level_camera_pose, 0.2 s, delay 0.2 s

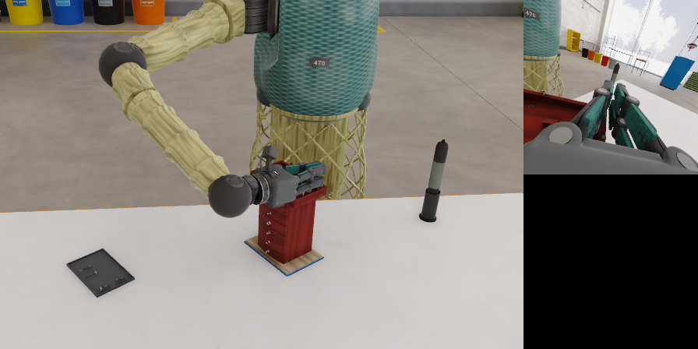R 138 607 1100, 80 10 60, 60 2 -80, 6. Base. Camera 854, 1 49 87, 100 -3 0
R534652525580510560560502420006 B500500500

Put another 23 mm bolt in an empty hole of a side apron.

R534653525580510560560502420000
